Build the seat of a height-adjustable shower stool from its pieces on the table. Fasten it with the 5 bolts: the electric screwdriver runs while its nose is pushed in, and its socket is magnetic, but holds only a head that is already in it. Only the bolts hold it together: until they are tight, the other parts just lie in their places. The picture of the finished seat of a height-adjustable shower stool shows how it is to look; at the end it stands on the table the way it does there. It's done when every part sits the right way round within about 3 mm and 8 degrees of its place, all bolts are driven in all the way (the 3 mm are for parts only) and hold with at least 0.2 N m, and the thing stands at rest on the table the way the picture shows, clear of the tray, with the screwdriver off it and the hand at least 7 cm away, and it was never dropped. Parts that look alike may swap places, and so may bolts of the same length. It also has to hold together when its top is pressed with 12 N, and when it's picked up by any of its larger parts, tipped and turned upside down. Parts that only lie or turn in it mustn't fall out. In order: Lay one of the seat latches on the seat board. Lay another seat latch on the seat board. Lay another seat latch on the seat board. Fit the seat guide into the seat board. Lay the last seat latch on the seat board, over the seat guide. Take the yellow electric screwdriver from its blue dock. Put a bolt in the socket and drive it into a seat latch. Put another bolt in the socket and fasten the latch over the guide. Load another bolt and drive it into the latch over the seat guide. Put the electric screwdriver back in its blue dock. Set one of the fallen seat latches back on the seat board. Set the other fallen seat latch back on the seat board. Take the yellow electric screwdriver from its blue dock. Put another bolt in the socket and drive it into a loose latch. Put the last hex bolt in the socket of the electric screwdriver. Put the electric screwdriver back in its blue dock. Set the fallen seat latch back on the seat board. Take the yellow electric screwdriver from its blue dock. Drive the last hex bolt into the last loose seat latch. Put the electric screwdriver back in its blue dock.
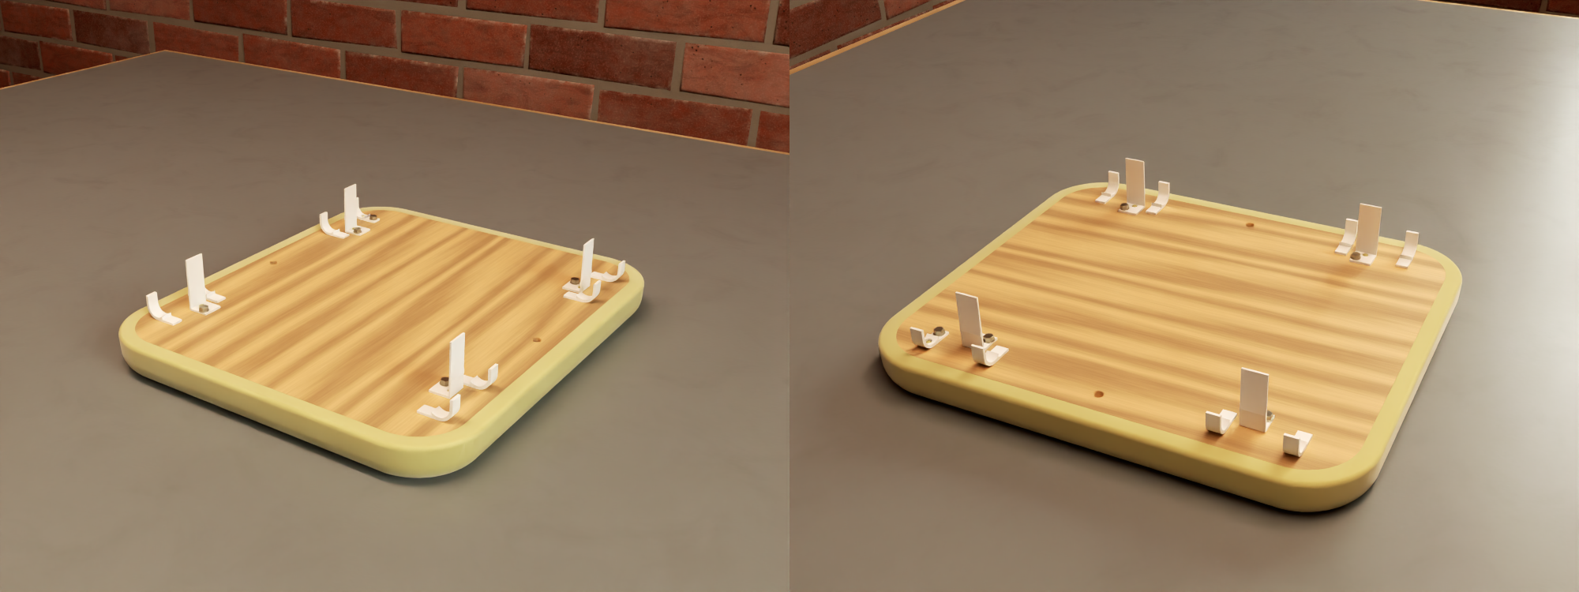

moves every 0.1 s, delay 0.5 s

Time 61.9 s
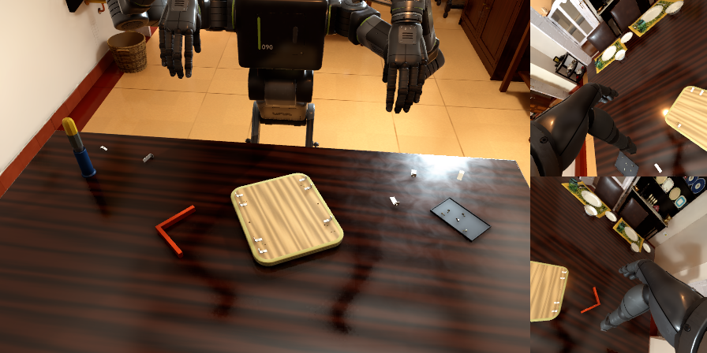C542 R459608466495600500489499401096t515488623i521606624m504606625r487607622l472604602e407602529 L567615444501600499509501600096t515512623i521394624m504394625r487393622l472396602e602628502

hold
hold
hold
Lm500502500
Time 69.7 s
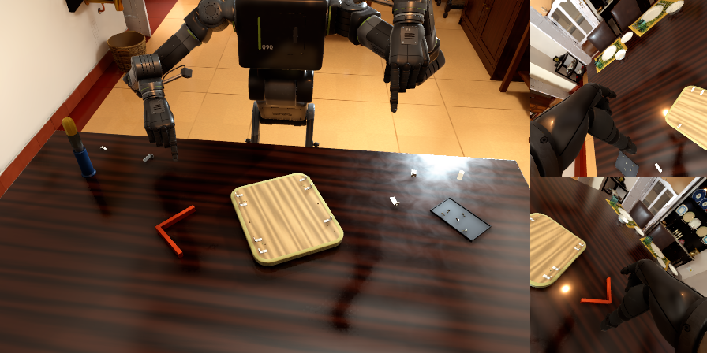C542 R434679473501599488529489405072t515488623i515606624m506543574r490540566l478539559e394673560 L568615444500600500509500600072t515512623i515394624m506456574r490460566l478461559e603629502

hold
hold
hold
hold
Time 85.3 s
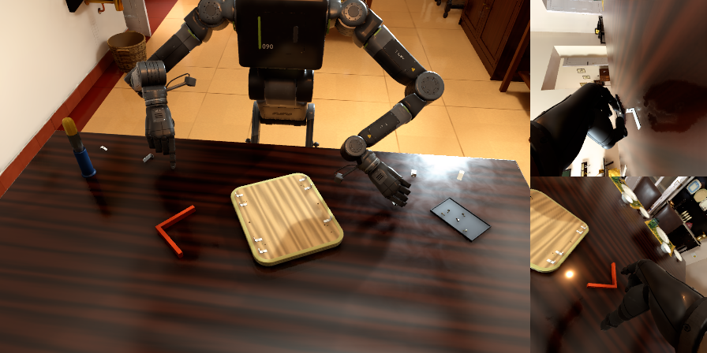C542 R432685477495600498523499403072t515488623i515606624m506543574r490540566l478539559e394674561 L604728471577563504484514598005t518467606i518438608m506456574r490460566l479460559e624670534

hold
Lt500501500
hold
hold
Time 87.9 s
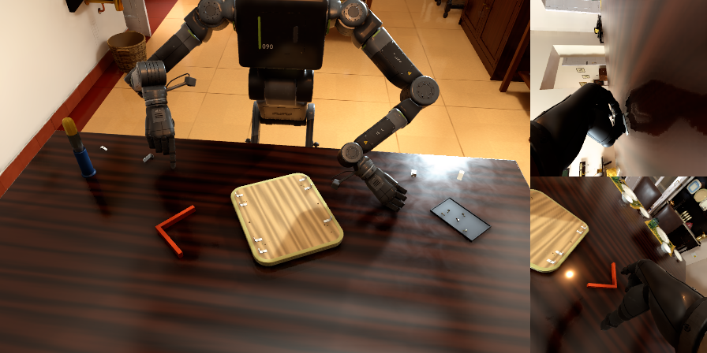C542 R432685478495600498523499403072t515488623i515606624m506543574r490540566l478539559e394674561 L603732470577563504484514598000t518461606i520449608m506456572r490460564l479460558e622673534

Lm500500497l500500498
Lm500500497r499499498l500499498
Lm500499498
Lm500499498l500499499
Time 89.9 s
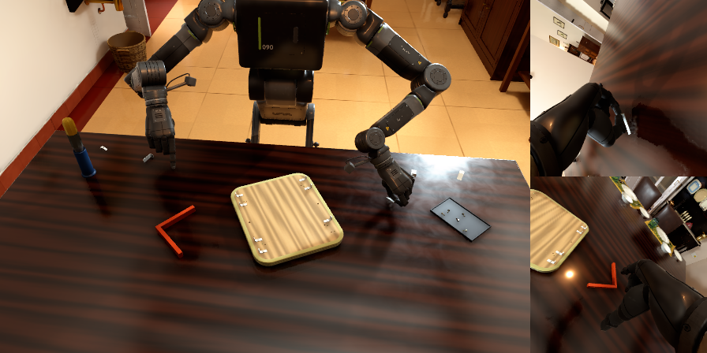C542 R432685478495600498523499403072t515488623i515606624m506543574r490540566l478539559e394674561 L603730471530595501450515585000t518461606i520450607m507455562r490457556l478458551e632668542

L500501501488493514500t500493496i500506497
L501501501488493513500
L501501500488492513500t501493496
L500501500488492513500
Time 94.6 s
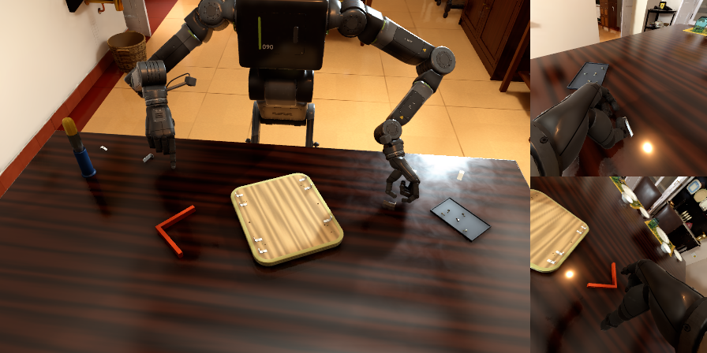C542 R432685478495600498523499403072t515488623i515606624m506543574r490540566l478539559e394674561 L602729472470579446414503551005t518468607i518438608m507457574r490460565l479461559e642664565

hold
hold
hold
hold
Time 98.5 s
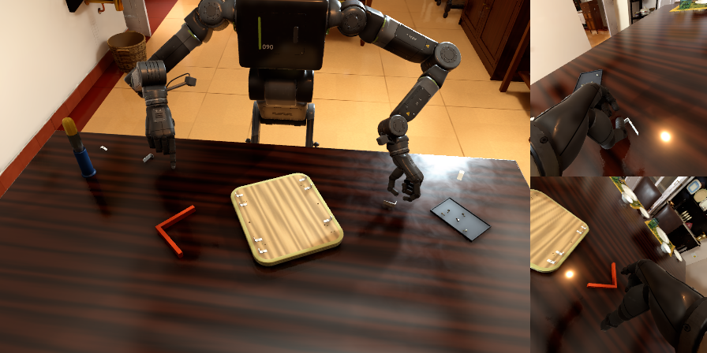C542 R432685478495600498523499403072t515488623i515606624m506543574r490540566l478539559e394674561 L603727471477591466426506567005t518468607i518438608m507457574r490460566l479461559e643658560

L500498496507516496500
L500499496506517496500
L500499497505517497500
L500499498504517498500
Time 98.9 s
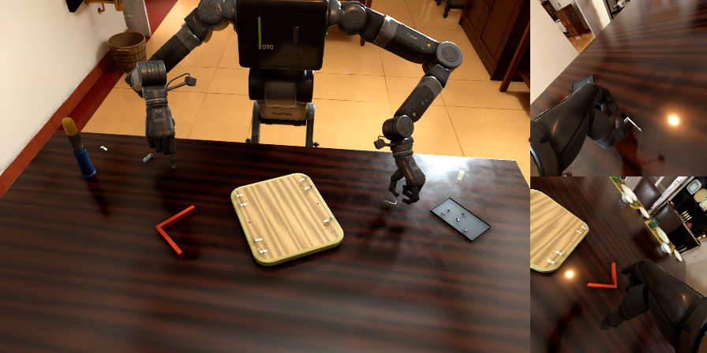C542 R432685478495600498523499403072t515488623i515606624m506543574r490540566l478539559e394674561 L603727470483597483441503581005t518468607i518438608m507457574r490460566l479461559e643657557

L500499498503518498500
L500499498502518498500
L499499497501518499500
L499499498500518499500
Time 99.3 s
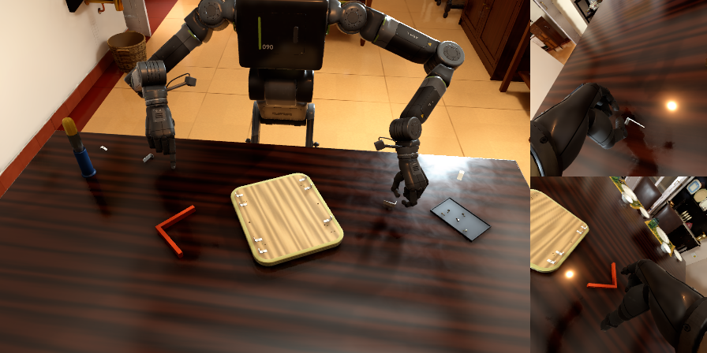C542 R432685478495600498523499403072t515488623i515606624m506543574r490540566l478539559e394674561 L603727469487599498461497592005t518468607i518438608m507457574r490460566l479461559e643655554

L499499498498519499500
L500499498497518500500
L500499498496518500500
L500499499495518500500
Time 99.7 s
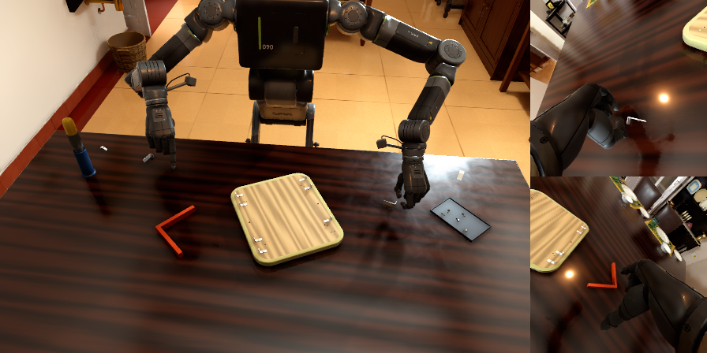C542 R432685478495600498523499403072t515488623i515606624m506543574r490540566l478539559e394674561 L603727468490599506486493599005t518468607i518438608m507457574r490460566l479461559e643653553

L499499500494517500500
L500499499493517500500
L500500500492516500500
L500500500491515500500
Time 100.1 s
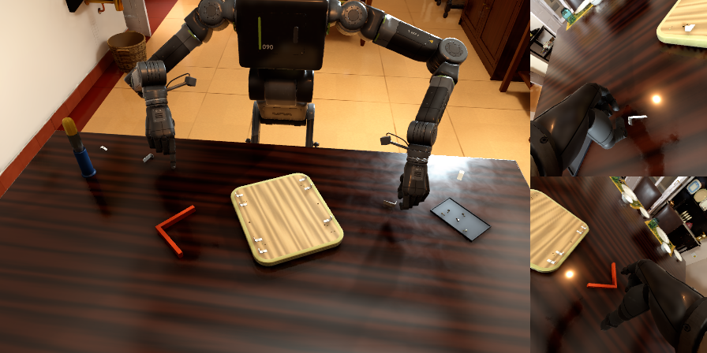C542 R432685478495600498523499403072t515488623i515606624m506543574r490540566l478539559e394674561 L603727467493600506512495599005t518468607i518438608m507457574r490460566l479461559e643652552

L500499500492513500500
L501499500495509500500
L500499500497505500500e500498499
hold
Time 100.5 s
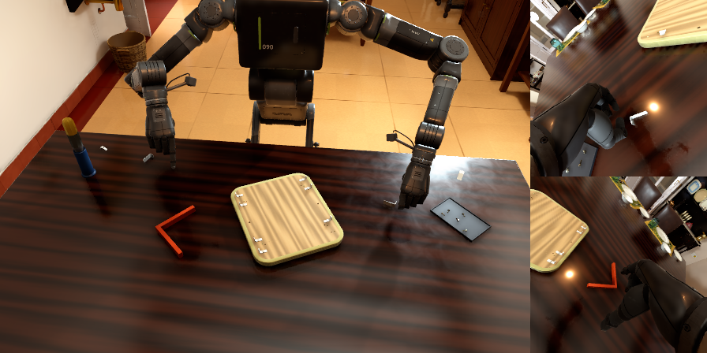C542 R432685478495600498523499403072t515488623i515606624m506543574r490540566l478539559e394674561 L603727466494600499537503593005t518468607i518438608m507457574r490460566l479461559e644650553

hold
hold
hold
hold
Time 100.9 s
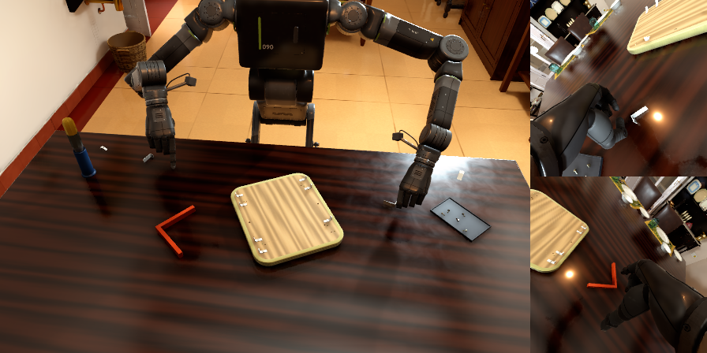C542 R432685478495600498523499403072t515488623i515606624m506543574r490540566l478539559e394674561 L604727465493599490553512584005t518468607i518438608m507457574r490460566l479461559e644650554

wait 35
L497502503500497500500
L493504505500493500500
L489505508500491500500
L487506509500490500500
L490508507500492501500
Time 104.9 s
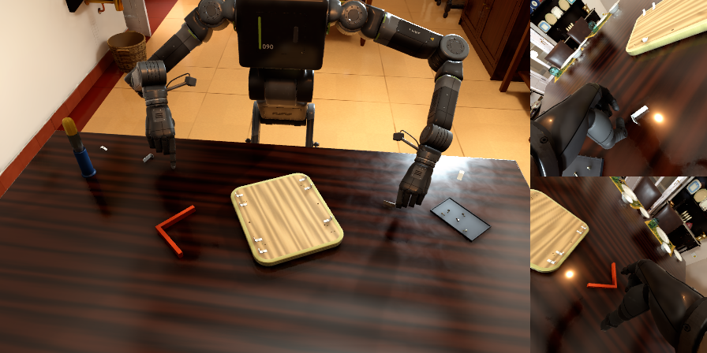C542 R432685478495600498523499403072t515488623i515606624m506543574r490540566l478539559e394674561 L604727465493599489555513583005t518468607i518438608m507457574r490460566l479461559e644649554

L494510504500495501500
L498510502
L499510500
L499507500
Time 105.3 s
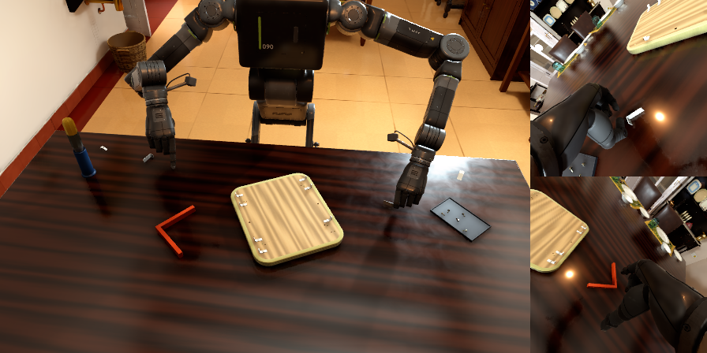C542 R432685478495600498523499403072t515488623i515606624m506543574r490540566l478539559e394674561 L601729467493599489548513587005t518468607i518438608m507457574r490460566l479461559e645649554

hold
hold
hold
hold
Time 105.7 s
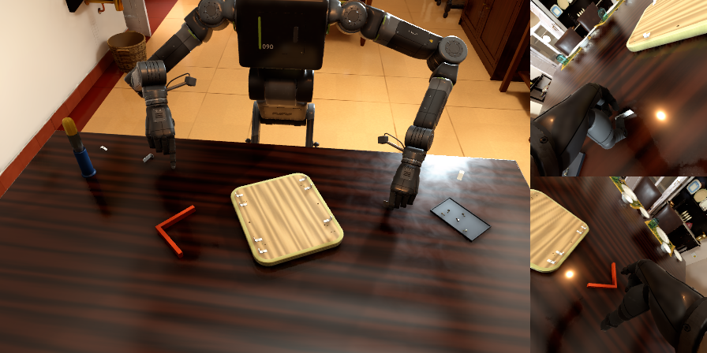C542 R432685478495600498523499403072t515488623i515606624m506543574r490540566l478539559e394674561 L599733469494599488540514590005t518468607i518438608m507457574r490460566l479461559e644652555

hold
hold
L501498499
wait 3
Lt500495500i501506500
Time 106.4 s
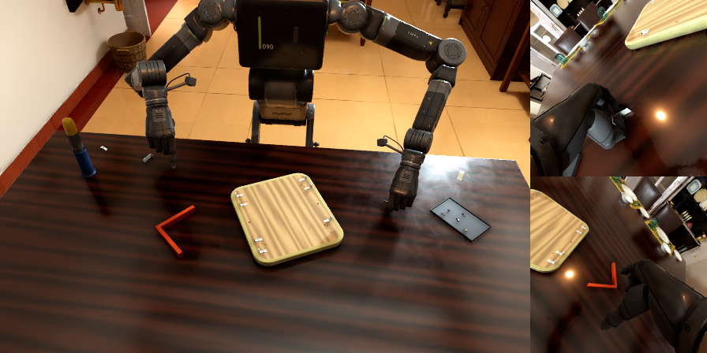C542 R432685478495600498523499403072t515488623i515606624m506543574r490540566l478539559e394674561 L598735469494599488541513590005t518468607i518438608m507457574r490460566l479461559e644653555

hold
Li501506500
Li501506500
Li501506499
Lt500499500i500504499
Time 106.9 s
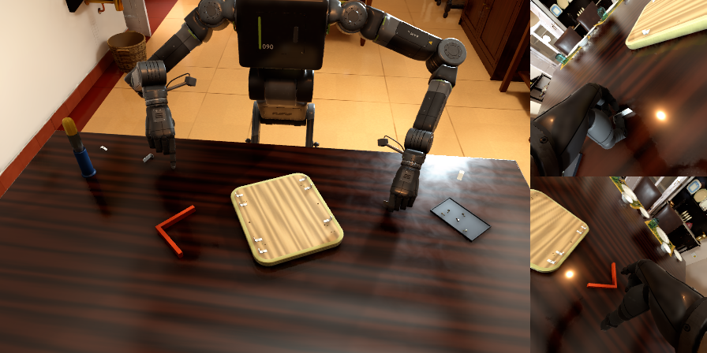C542 R432685478495600498523499403072t515488623i515606624m506543574r490540566l478539559e394674561 L599734469494599488540513590005t518468607i518438608m507457574r490460566l479461559e644653555

Lt500497500
Lt500500499i500502499
Lt501498498i501504498m500500498r500500499l500500499
Lt501496496i502506496m500500497r500500497l501500497
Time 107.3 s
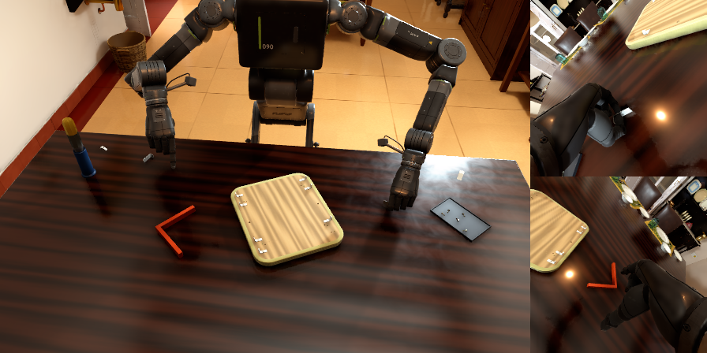C542 R432685478495600498523499403072t515488623i515606624m506543574r490540566l478539559e394674561 L599734469494599488540513590000t518463607i519446609m507457574r490460566l479461559e644653555

Lt501495497i501506497m500500497
Lt500494498i500506497m500500497r500500497l501500497
Lt500494498m500500497r500500497
Lm500500497l500500498
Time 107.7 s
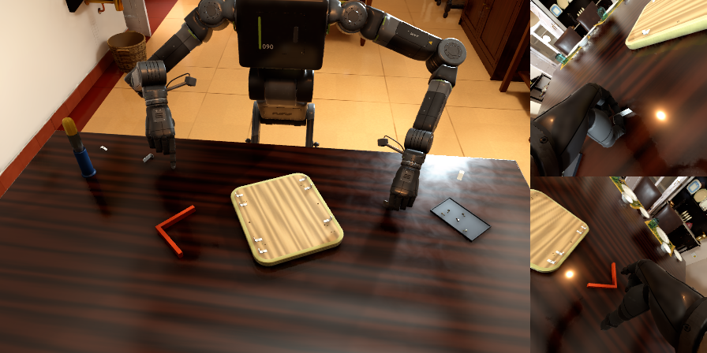C542 R432685478495600498523499403072t515488623i515606624m506543574r490540566l478539559e394674561 L599734469494599488540513590000t517463606i519449608m507457574r490460566l479461559e644653555

Lm500500497r500500497l500500498
Lm500500497l500500498
Lm500500497r500499497l500499498
Lm500500497l500499498
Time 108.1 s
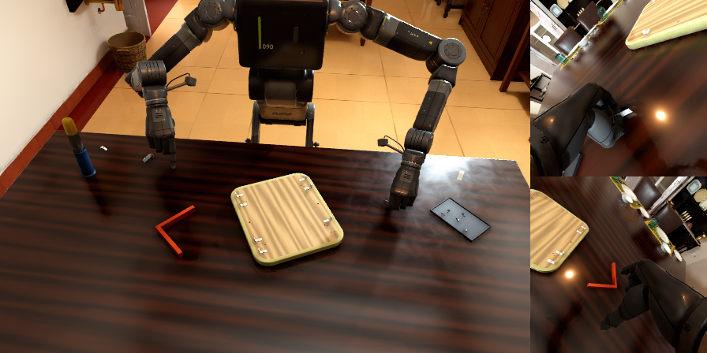C542 R432685478495600498523499403072t515488623i515606624m506543574r490540566l478539559e394674561 L599734469494599488540513590000t518462606i519450608m507457570r490460562l479461556e644653555

L500497500m500499498
L500489500m500499498r499499499l500499499
L500482500
L499480500m500499499r500499499l500499499
L499484500i501506496r500499499
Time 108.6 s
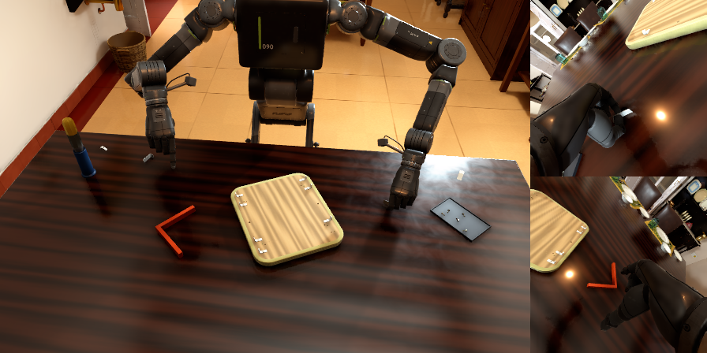C542 R432685478495600498523499403072t515488623i515606624m506543574r490540566l478539559e394674561 L599734469494599488540513590000t517462606i519450608m507457565r490459558l479460553e644653555

Lr500498499
L499497500
L499499500
hold
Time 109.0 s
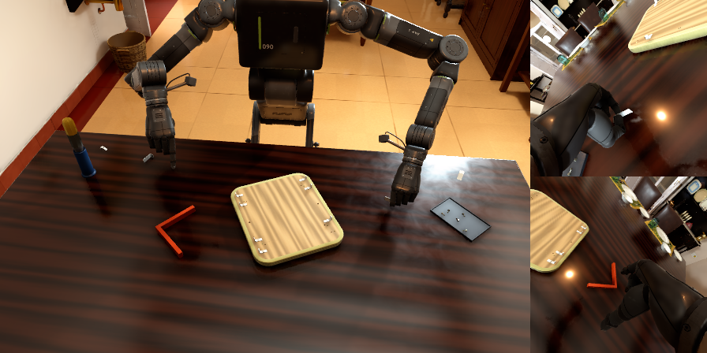C542 R432685478495600498523499403072t515488623i515606624m506543574r490540566l478539559e394674561 L599730468494599488540514590000t517462606i519450608m507456563r490458557l478459551e644650555

hold
hold
hold
hold
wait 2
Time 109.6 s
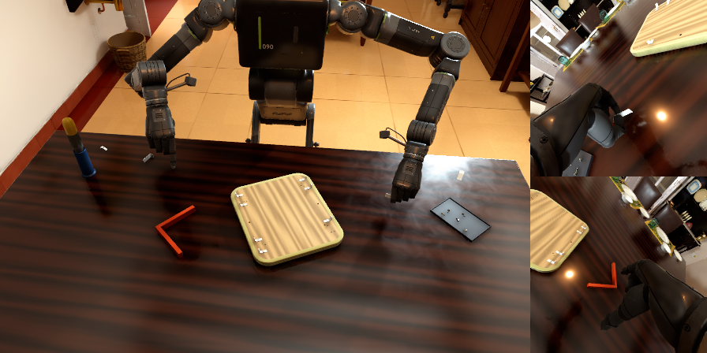C542 R432685478495600498523499403072t515488623i515606624m506543574r490540566l478539559e394674561 L599727468494599488541513590000t517462606i519450608m507455563r490457556l478458551e645648556

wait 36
R502500501500500499500t500504501i500497501 L496498501501499500500i501506495
R509501503499501494500t500509502i500491502 L484496502504499501500
R517503506498503489500t500512501i500489501 L470493503506499501500
R523504509497504486500t500512500i500488499 L459490504508498502500i500506496
R527505510497504483500t500510495i500489492 L453489506509497502500
R530506510497504482500t500510489i500487485 L451489507508497502500e488517481
R531506510497504482500t501511484i501489485 L451490508507496501500t501495497
R531506510497504483500t501509487i501490491 L452490508505495501500
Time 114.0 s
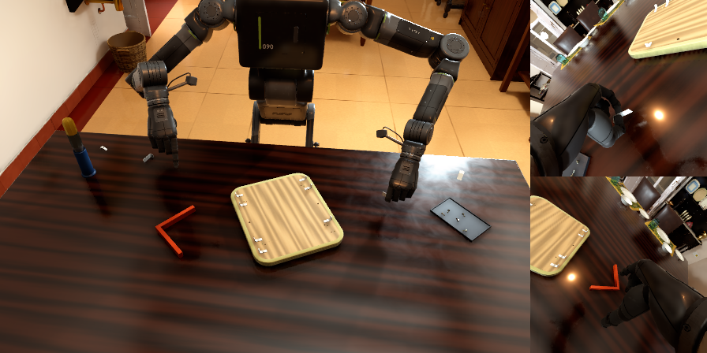C542 R435686478501600497522497403062t515494625i515599626m506543574r490540566l478539559e395675562 L594726469493599492539511591000t517462606i521450607m507455563r490457556l478458551e645649555

R530505510497504483500t501511493i501490497 L452490509503494501500t501494497
R530506510498504482500t500510497i501490499 L451490509501494502500
R530506510497504482500t501511499i502489500 L450489510500493503500
R530507510497504482500i501495500 L451489510499492503500
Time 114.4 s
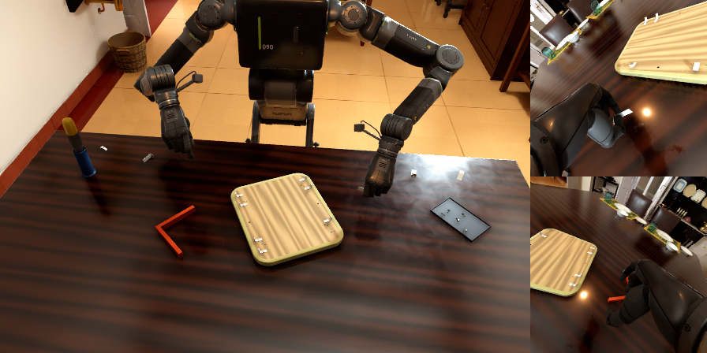C542 R448688482524597492514488402037t516510617i515580614m506543574r490540566l478539559e399683568 L575722472490599503535501594000t517462606i519450607m507455563r490457556l478458551e641656549

R531509509497504483500t501505500i501496500 L451488510497491504500
R530511507498504485500t500504500i500499500 L452488510495490506500
R528513504498503489500t500501498i501492497m500500499r500500499l501501499 L453489510494490507500e465527492
R522513501t501510494i503485492m500500497r500500497l501501498 L453490509493489508500
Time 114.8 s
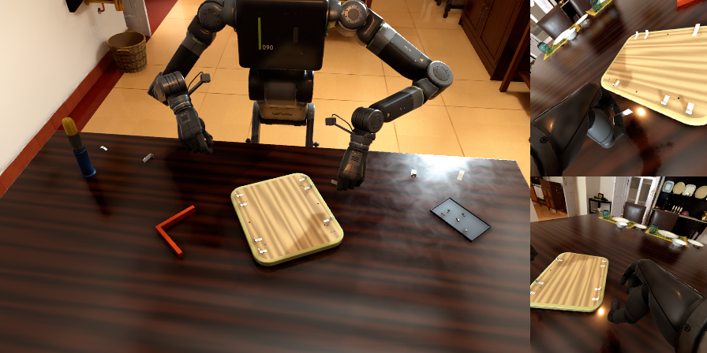C542 R462690486548587486505482402017t517523607i517568608m506543574r490540566l478539559e406692576 L554718476487599506527498596000t517463606i519450607m507455563r490457556l478458551e633666542

R514511499t502517491i504482489m500500497l501500497 L454490508492489510500
R506506499t500495502i498507503m500500499r500500499l501500500 L456491509492489512500e462528503
R501502499t499495503m500500503r500500502l500500502 L459491509492489512500
Rt499495503i498510505m500500502l500500502 L461493509492489513500
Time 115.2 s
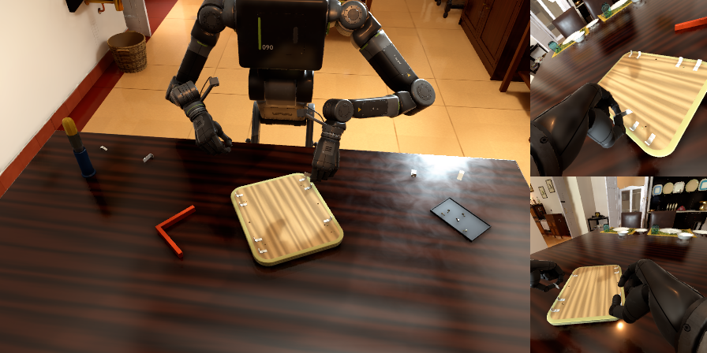C542 R476693489565573480494478403007t518531607i518562608m506543574r490540566l478539559e418701586 L533713480480598498513504599000t517463606i519450607m507455563r490457556l478458551e620678536

Rt499499502m500500502l500500502 L464494509492490514500
Rt500499501l500500501 L467494508493491514500e470518516
L469494507493491514500
L470494507493491515500e472514516
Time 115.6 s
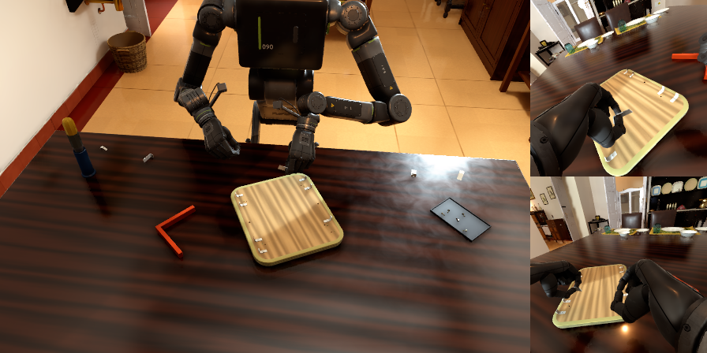C542 R481697489567571479493477403000t518535604i519555605m506543571r490540564l479539557e425704589 L514709483466593483495516599000t517463606i519450607m507455563r490457556l478458551e604690535

L475495506494492514500
L480496505495494511500
L488498503497496506500
L495499501498498503500
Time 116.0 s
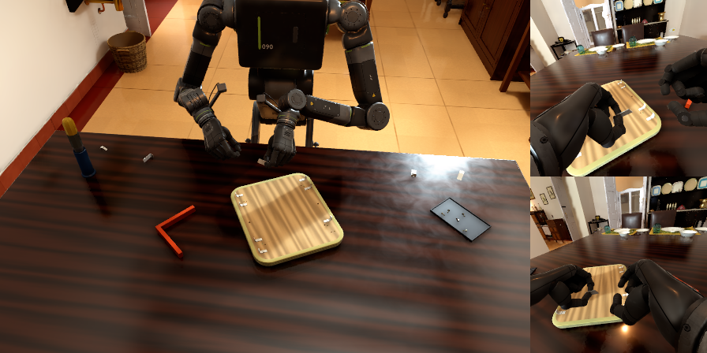C542 R481697489567571479493477403005t517532606i518561608m506543574r490540566l479539560e425704589 L498706486452582468477524594000t517463606i519450607m507455563r490457556l478458551e590699541

hold
hold
hold
hold
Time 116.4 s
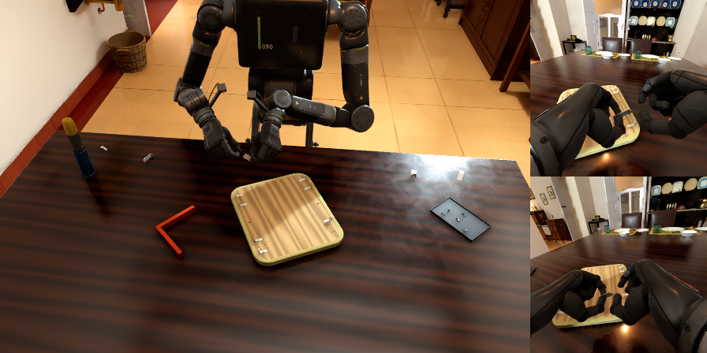C542 R480697489567571479493477403005t517532606i518561608m506543574r490540566l479539560e425704589 L488704488443570456463526589000t517462606i519450607m507455563r490457556l478458551e579704547

R501499500500500499500
hold
hold
hold
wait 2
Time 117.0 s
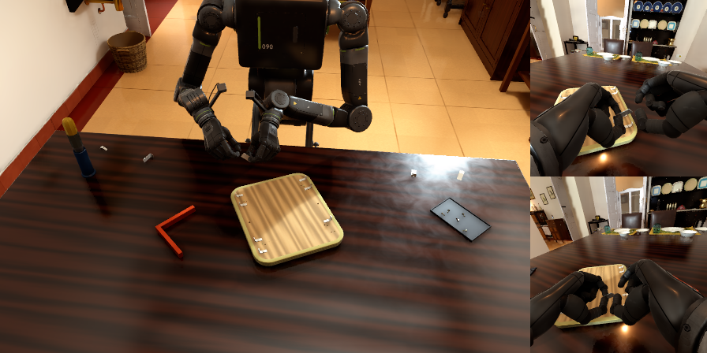C542 R481697489567571479493477403005t517532606i518561608m506543574r490540566l479539560e425704589 L487704489442568455462526589000t517462606i519450607m507455563r490457556l478458551e577705549

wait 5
Lt502494497
Li501505497
hold
Lt501494497
hold
hold
hold
hold
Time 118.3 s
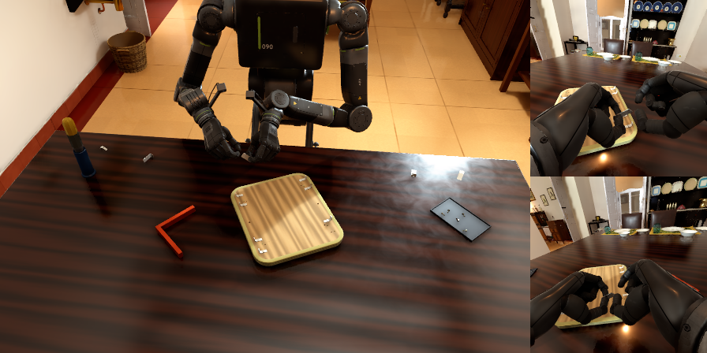C542 R481697489567571479493477403005t517532606i518561608m506543574r490540566l479539560e425704589 L487704489442568455462526589000t518463606i519450607m507455563r490457556l478458551e577705549

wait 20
R501501499500499500500
R503504498497496499500e498499500
R505506497495493497500
R506508497496493497500
R507508497497494498500
R508508497498497499500
R508506498
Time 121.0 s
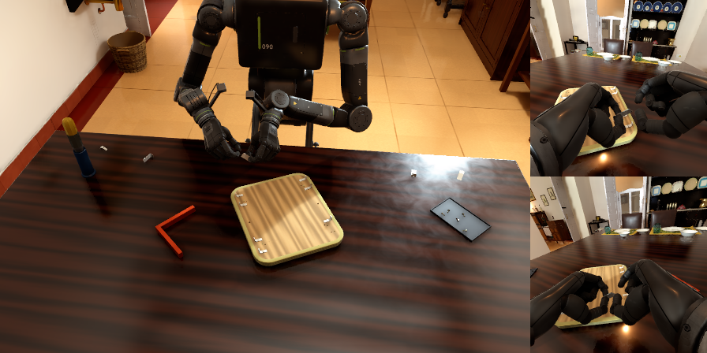C542 R481697489568571479494477403005t517532606i518561608m506543574r490540566l479539560e425704589 L487704489442568455462526589000t518462606i519450607m507455563r490457556l478458551e577705549

R506503500
hold
hold
hold
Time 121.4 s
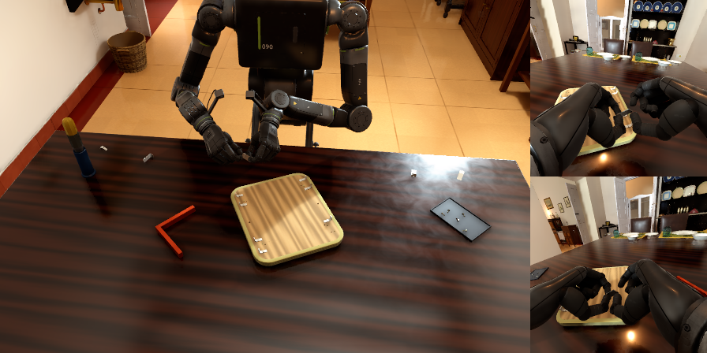C542 R483700488572567482502472404005t517532606i518561608m506543574r490540566l479539560e422703589 L487704489443568455462526589000t518462606i519450607m507455563r490457556l478458551e577705549

hold
Rt500501500i500499500
Rt500505500i500495500
hold
